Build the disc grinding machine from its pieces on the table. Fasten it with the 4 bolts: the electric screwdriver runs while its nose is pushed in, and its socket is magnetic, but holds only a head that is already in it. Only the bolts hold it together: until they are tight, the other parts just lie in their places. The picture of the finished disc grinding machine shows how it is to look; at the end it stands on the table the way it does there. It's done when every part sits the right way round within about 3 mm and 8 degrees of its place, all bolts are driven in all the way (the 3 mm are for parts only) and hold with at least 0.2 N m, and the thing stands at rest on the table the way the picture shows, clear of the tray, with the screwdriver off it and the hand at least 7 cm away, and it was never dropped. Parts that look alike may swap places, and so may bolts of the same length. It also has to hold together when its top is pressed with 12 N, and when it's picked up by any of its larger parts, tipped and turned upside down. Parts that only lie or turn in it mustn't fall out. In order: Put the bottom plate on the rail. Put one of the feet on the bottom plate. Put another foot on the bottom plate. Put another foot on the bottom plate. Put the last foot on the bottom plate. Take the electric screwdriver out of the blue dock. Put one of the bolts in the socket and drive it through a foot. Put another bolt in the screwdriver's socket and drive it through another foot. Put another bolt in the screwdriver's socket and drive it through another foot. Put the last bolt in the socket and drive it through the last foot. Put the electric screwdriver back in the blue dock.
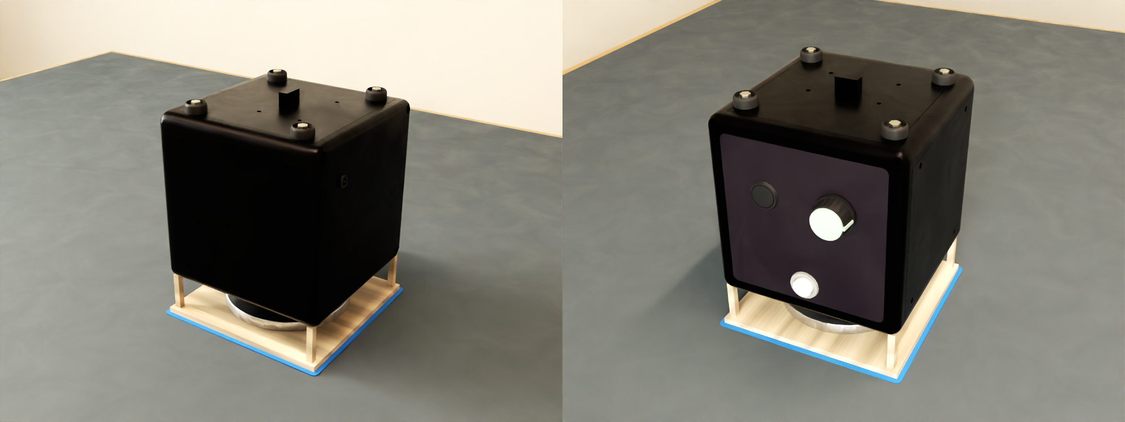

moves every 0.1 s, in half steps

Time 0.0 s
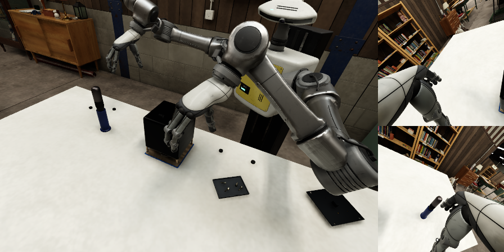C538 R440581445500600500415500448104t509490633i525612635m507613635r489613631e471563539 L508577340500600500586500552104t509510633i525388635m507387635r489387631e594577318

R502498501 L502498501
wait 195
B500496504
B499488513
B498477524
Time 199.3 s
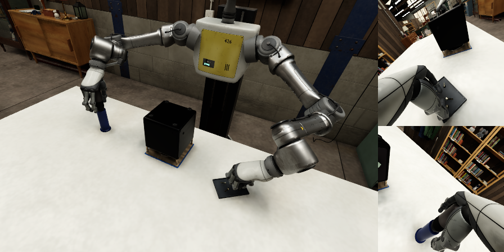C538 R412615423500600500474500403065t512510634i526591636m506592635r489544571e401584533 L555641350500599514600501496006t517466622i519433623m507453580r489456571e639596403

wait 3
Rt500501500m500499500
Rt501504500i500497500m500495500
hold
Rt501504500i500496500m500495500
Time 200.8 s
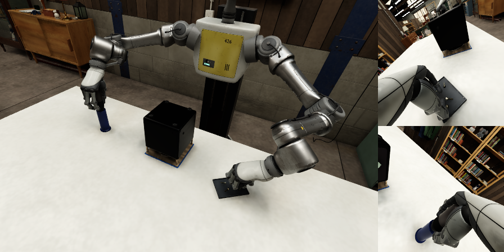C538 R412615423500600500474500403035t514523634i526574635m506574635r489544571e401584533 L555641350500599514600501496006t517466622i519433623m507453580r489456571e639596403

Rt501504500m500495500
Rt501504500i500496500m500495500
Rt501504500i500500499m501500500
Rt501509498i499495499m500495498r500500499
Rt502520495i498489497m500490496r500500497
Rt503529491i498484496m499485494
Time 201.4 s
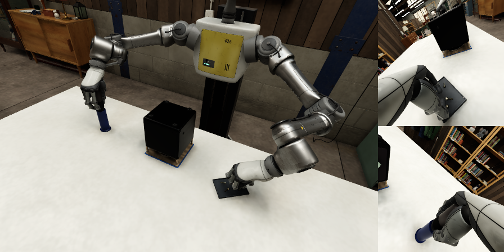C538 R412615423500600500474500403028t515527634i525571635m507572635r489544570e401584533 L555641350500599514600501496006t517466622i519433623m507453580r489456571e639596403

Rt502528491r500500497
Rt503529490i498484495m499485494r500500497
Rt503529490r500500497
Rt503529490m500485494r500500497
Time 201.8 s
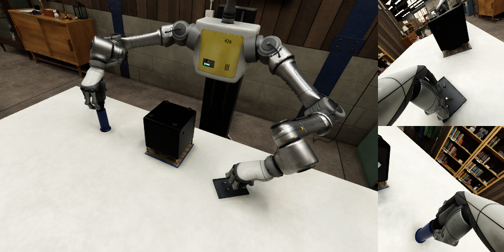C538 R412615423500600500474500403027t515528634i526571635m506571635r489544566e401584533 L555641350500599514600501496006t517466622i519433623m507453580r489456571e639596403

Rt502529490r500501497
Rt502529490r500501497
Rt502529490r500501497
Rt502529490
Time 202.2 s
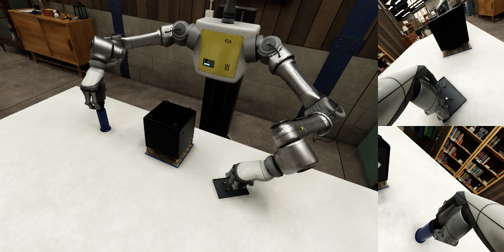C538 R412615423500600500474500403027t515528634i526571635m507571635r489545562e401584533 L555641350500599514600501496006t517466622i519433623m507453580r489456571e639596403

Rt502529490r500501498
Rt502529490
Rt502529490r499502499
Rt502529490
Rt502529490
R501496503t502529490
R501492503t502529490
R501484503t502529490
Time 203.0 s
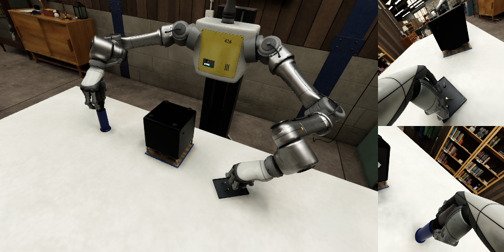C538 R412615423500600501474501403027t515528634i526571635m507571635r488547560e401584533 L555641350500599514600501496006t517466622i519433623m507453580r489456571e639596403

R501476503t502529490
R503466503t502529490
R503458503t502529490
R501450503t502529490
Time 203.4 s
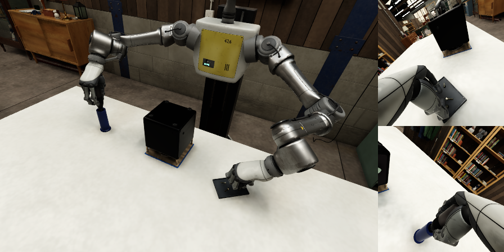C538 R412609423500600500474500403027t515528634i526571635m507571635r488547560e400581532 L555641350500599514600501496006t517466622i519433623m507453580r489456571e639596403

R499446502t502529490
R502440501t502529490
R503438499t502529490
R502438501t502529490
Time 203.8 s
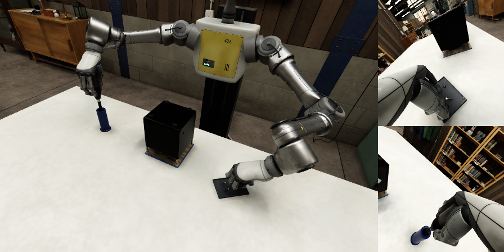C538 R412597423500600500474500403027t515528634i526571635m507571635r488547560e399575530 L555641350500599514600501496006t517466622i519433623m507453580r489456571e639596403

R501438503t502529490
R501440503t502529490
R501444503t502529490
R501456503t502529490
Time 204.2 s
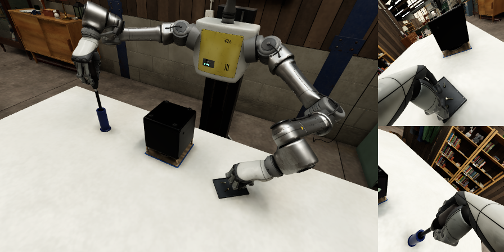C538 R412585423500600500474500403027t515528634i526570635m507571635r488547560e399569527 L555641350500599514600501496006t517466622i519433623m507453580r489456571e639596403

R501470503t502529490
R501484503t502529490
Rt502529490
Rt502529490
Rt502529490
Rt502529490
Rt502529490
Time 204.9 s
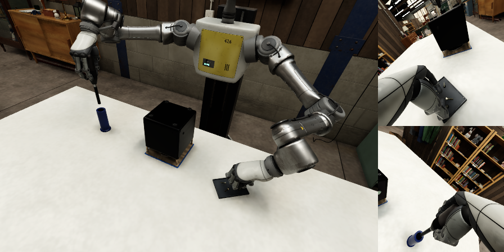C538 R412581423500600501474500403027t515528634i526570635m507571635r488547560e399567527 L555641350500599514600501496006t517466622i519433623m507453580r489456571e639596403

Rt502529490
Rt502529490
Rt502529490
Rt502529490
Rt502529490
Rt502529490
Rt502529490
Rt502529490
Rt502529490
Rt502529490
Rt502529490
Rt502529490
Rt502529490
Rt502529490
Rt502529490
Rt502529490
Rt502529490
Rt502529490
Rt502529490
Rt502529490
Rt502529490
Rt502529490
Rt502529490
Rt502529490
Rt502529490
Rt501529490
Rt501529490
Rt501529490
Rt501529490
Rt501529490
Rt501529490
Rt501529490
Rt501529490
Rt501529490 L502502505
Rt501529490 L501506509
Rt501529490 L502512511
Rt501529490 L501516513
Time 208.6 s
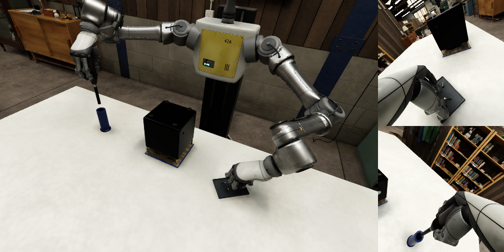C538 R412581423500600501474500403027t515528634i526570635m507571635r488547560e399567527 L555643352500599514600501496006t517466622i519433623m507453580r489456571e640597404

Rt501529490 L502518511
Rt501529490 L503516510
Rt501529490 L502512505
Rt501529490 L501508503
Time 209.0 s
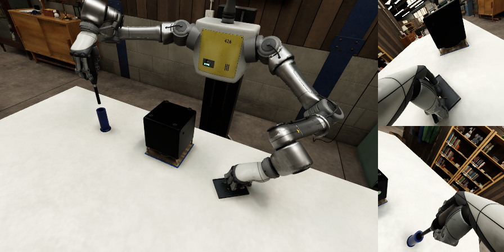C538 R412581423500600501474500403027t515528634i526570635m507571635r488547560e399567527 L556647353500599514600501496006t517466622i519433623m507453580r489456571e641599405

Rt501529490 L499506502
Rt501529490 L501504503
Rt501529490
Rt501529490
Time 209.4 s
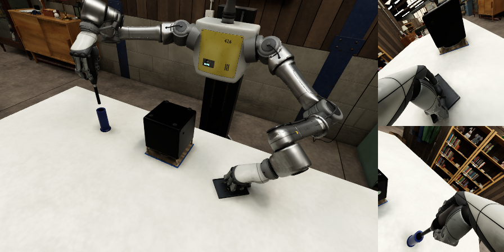C538 R412581423500600501474500403027t515528634i526570635m507571635r488547560e399567527 L556648353500599514600501496006t517466622i519433623m507453580r489456571e641599405

Rt501529490
Rt501529490
Rt501529490
Rt501529490
Rt501529490
Rt501529490 L502500501
Rt501529490
Rt501529490i498485496 L501500503
Rt501529490
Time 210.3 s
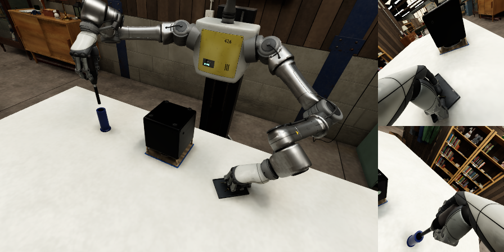C538 R412582423500600501474500403027t515528634i526570635m507571635r488547560e399567527 L556648353500599514600501496006t517466622i519433623m507453580r489456571e641599405

Rt501529490
Rt501529490 Li499500501
Rt501529490 Li499499501
Rt501529490 Lt500497501i500503501
R502496501t501529490 Lt501496500i501505500
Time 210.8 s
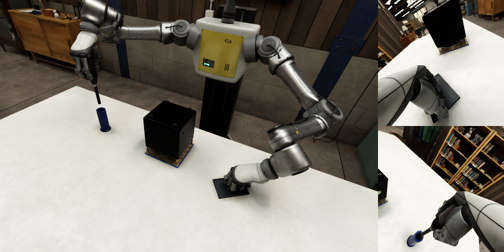C538 R412581423500600501474500403027t515528634i527570636m507571635r488547560e399567527 L556648353500599514600501496004t517464622i518434624m507453580r489456571e641599405

Rt501529490 Lt501495500
Rt501529490 Lt501495500i501505500
Rt501529490i497485495 L501500503t501495500i500504500
Rt501529490 Lt501495500i500504500
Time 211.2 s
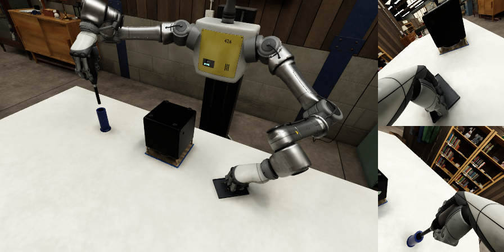C538 R412581423500600501474500403027t515528634i526570636m507571635r488547560e399567527 L555648353500599514600501496000t518458622i519440623m507453580r489456571e641599405

Rt501529490 Lt501495500i500504500
Rt501530490 Li500504500
Rt501530490 Lt500498499i500502499r500500499
Rt501530490 L502502501t500496498i501504498m500500497r500500497
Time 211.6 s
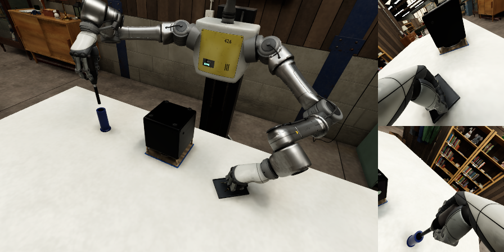C538 R412581423500600501474500403027t515527634i526570636m507571635r488547560e399567527 L555648353500599514600501496000t519456622i519442624m507453580r489456571e641599405

Rt501530490 Lt500496498
Rt501530490 Lt501495498i501505498m500500496r500500497
Rt501530490 Lt500495498m500500497r500500497
Rt501530490 Lm500500497r500500497
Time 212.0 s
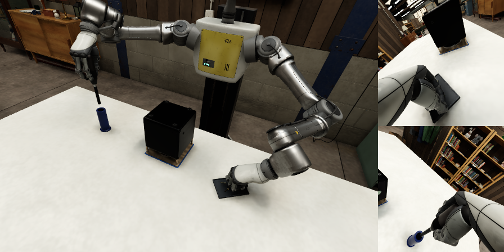C538 R412581423500600501474500403027t515527634i526570636m507571635r488547560e399567527 L555648353500599514600501496000t519456622i520443623m507453575r489456567e641599405

Rt501530490 L502502501m500500497r500500497
Rt501530490 Li500503499m500500497r500499497
Rt501530490 Lm500500497
Rt501530490 Lm500499497r500499498
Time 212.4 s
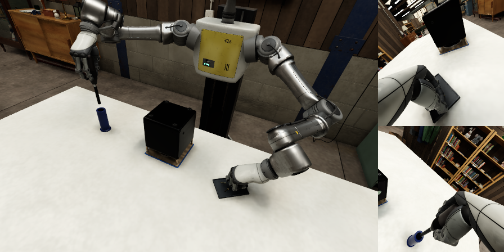C538 R412581423500600500474500403027t515527634i526570636m507571635r488547560e399567527 L556648353500599514600501496000t519456622i520443623m507453572r489455563e641599405

Rt501530490 Lr500499498
Rt501530490 L501500503
Rt501530490 L501492503
Rt501530490 L501484503
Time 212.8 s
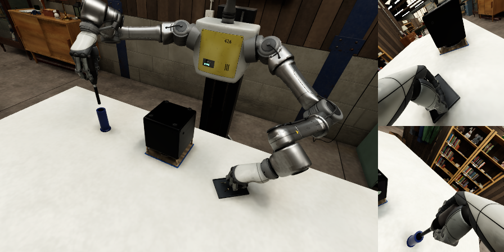C538 R412582423500600501474501403027t515527634i526570636m507571635r488547560e399568526 L556647353500599514600501496000t519455622i520443623m507452570r489454562e641599405

Rt501530490 L499476502
Rt501530490 L499472502t500495498
Rt501530490 L501478503t500495498
Rt501530490 Lt500495498
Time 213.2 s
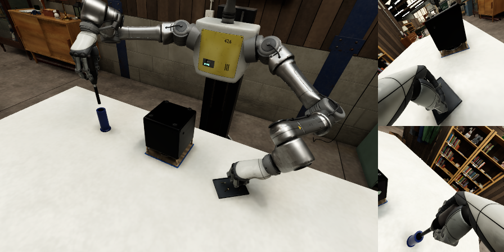C538 R412581423500600501474500403027t515527634i526570636m507571635r488547560e399567527 L555643354500599514600501496000t519455622i520443623m507452570r489454562e641597404

Rt501530490 L502496501t500495498
Rt501530490 Lt500495498
Rt501530490 Lt500496498
Rt501530490
Rt501530490
Rt501530490
Rt501530490
Rt501530490
Rt501530490
Rt501530490
Rt501530490
Rt501530490m499486494
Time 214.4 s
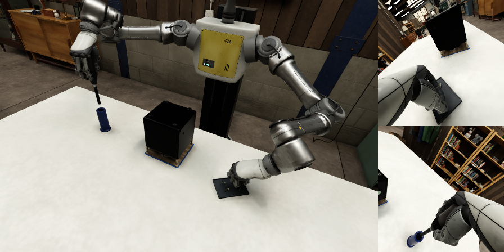C538 R412581423500600501474500403027t515528634i526570636m507571635r488547560e399567527 L555643353500599514600501496000t519455622i519443623m507452570r489454562e641597404

Rt501530490 Lt500495498
Rt501530490 Lt500495498
Rt501530490 Lt500496498
Rt501530490 Lt500496498i501504498
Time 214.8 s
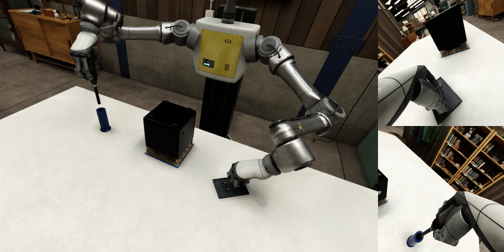C538 R412581423500600501474500403027t515528634i526570636m506571635r488547560e399567527 L555643353500599514600501496000t519455622i519443623m507452570r489454562e641597404

Rt501530490 Lt500496498
Rt501530490 Lt500496498
Rt501530489 Lt500496498
Rt501530490 Lt500496498
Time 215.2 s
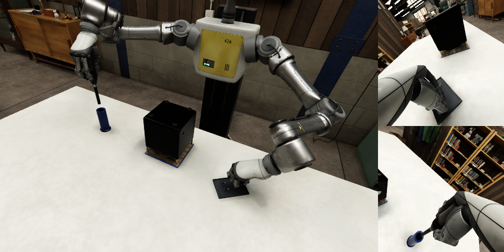C538 R412581423500600501474500403027t515528634i526570636m506571635r488547560e399567527 L555643353500599514600501496000t519455622i520443623m507452570r489454562e641597404

R504490500t501530490 L501494503497504503500t500495498
R511482498500496500500t501530490 L500486504491510507500t500495498
R524470492500492500500t501530490 L498478506484518515500t500495498
R535458485500488500500t501530490 L496470505478524519500t500496498
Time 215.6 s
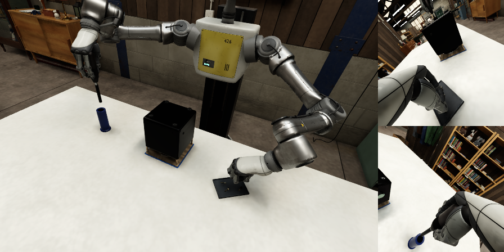C538 R415577421500600501478501402027t515528634i526570636m506571635r488547560e399566524 L555640354493600506599508486000t519455622i520443623m507452570r489454562e643597405

R548450480500484500500t501530490 L494464504474530524500t500496498
R559448475500480500500t501530490 L493464508471534526500t500495498
R566452471498478499500t500530490 L492466510469536527500t500495498
R572456467498478499500t500530490 L491468512469536527500t500495498
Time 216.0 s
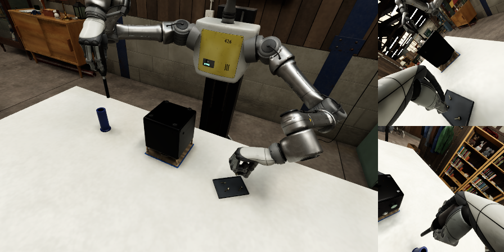C538 R428568415500600500493500400027t515528634i526570636m506570635r488547560e401563513 L552632354472595488588520458000t519455622i520443623m507452570r489454562e646599408

R575460466500480500500t500530490 L488470515469534527500t500496498
R575464466500480500500t500530490 L485474516469534527500t500496498
R577470467498478499500t500530490 L483478517469534527500
R577474465498480499500t500530490 L481482516471534527500t500495498
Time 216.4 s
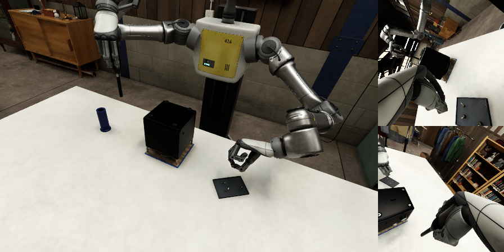C538 R445561407500600500510500400027t515528634i526570636m506570635r488547560e405559498 L548626357449582476569523432000t519455622i520443623m507452570r489454562e647604411

R579478466498480499500t500530490 L478488518470536529500t500495498
R579478466498480499500t500530490 L477496517469534531500t500495498
R581480466498480499500t500530490 L475502521470534534500t500495498
R581484466500480500500t500530490 L475506521470532536500t500496498e471538508
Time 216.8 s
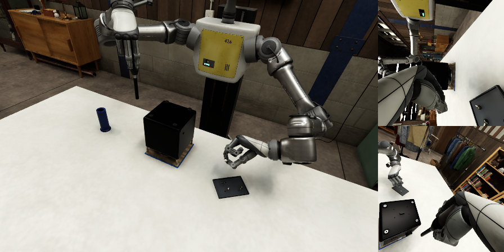C538 R462557398500600500525500403027t515528634i526570636m506570635r488547560e413557484 L541625360424561476543519412000t519455622i520443623m507452570r489454562e643612413

R577488467500480500500t500530490 L478514519470530536500
R577490467498480499500t500530490 L480518518470528536500
R575494466498480499500t500530490 L485518516474522531500
R575496466498480499500t500530490m500486495 L489518513479516526500t500495498
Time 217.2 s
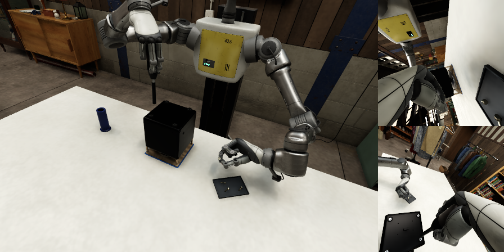C538 R479556390499600501539501408027t515528634i526570636m506570635r488547560e422555471 L537628364408534482522508403000t519455622i520443623m507452570r489454562e638621417

R577500467499480497500t500530490 L494512511485512518500t500495498
R578504467498480499500t500530490 L497506507492508510500t500495498
R581508466498480499500t500530489 Lt500495498
R582510464498480499500t500530489 L499498504t500496498
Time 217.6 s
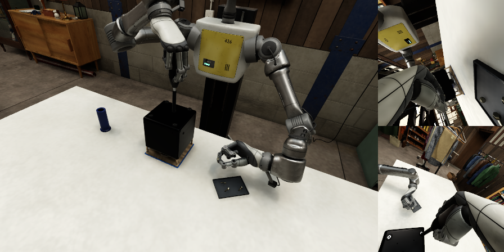C538 R497558381500600501553501415027t515528634i526570636m506570636r488547560e433554460 L536629365405527485517505402000t519455622i520443623m507452570r489454562e635624418

R580514464498480499500t500530490
R579518466498480499500t500529490 L499498504498500499500
R579520466498480499500t499529490 Lt500495498
R577520467498482499500t499530490 Lt500495498
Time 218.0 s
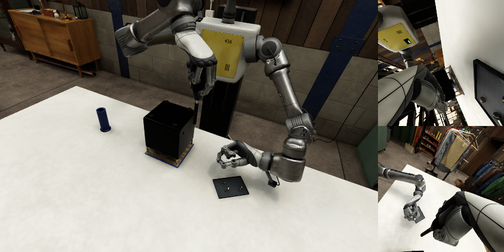C538 R514563372499600501566501425027t515527634i526570636m506570636r488547560e447555451 L536630365405527485517504401000t519455622i520443623m507452570r489454562e635624418

R576524469498488499500t499530490 Lt500495498
R571530471498492499500t499530490
R564532473498494499500t499529490
R555532478t499529490
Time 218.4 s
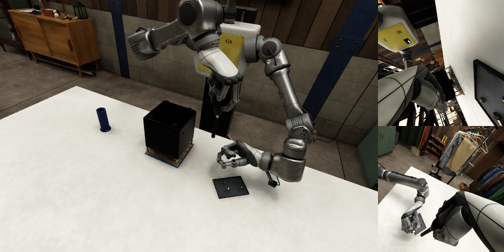C538 R529570365500600501570501429026t515528634i526570636m506570636r488547560e460556444 L536630365405527485517504402000t519455622i520443623m507452570r489454562e635624418

R545528483t499530490
R533522487t499530490
R520512493t499529490
R510506497t499529490
